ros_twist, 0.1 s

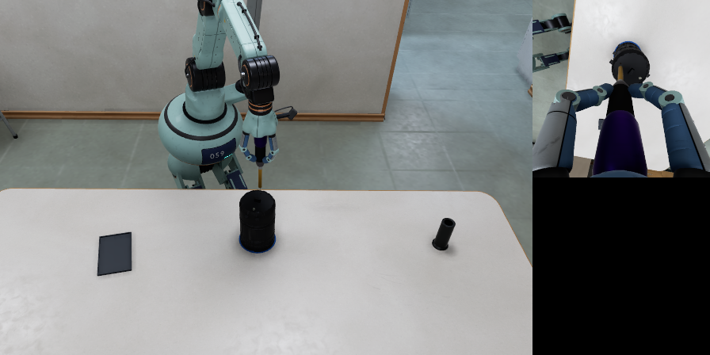R 475 -90 309, 0 0 -100, 75 -66 -1, 21, tips 0 -20 146, 16 9 146, -15 9 146. Base. Camera 1317 -610 1109, -63 40 -66, 53 85 1

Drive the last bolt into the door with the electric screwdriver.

twist: {linear: {x: 0.002, y: -0.002, z: -0.021}, angular: {x: 0.00, y: 0.00, z: 0.00}}
gripper: {position: 0.025}
thumb: {thumb_x: 0.000, thumb_y: 0.000, thumb_z: 0.000}
index: {index_x: 0.000, index_y: 0.000, index_z: 0.000}
middle: {middle_x: 0.000, middle_y: 0.000, middle_z: 0.000}
cmd_vel: {linear: {x: 0.000, y: 0.000}, angular: {z: 0.00}}
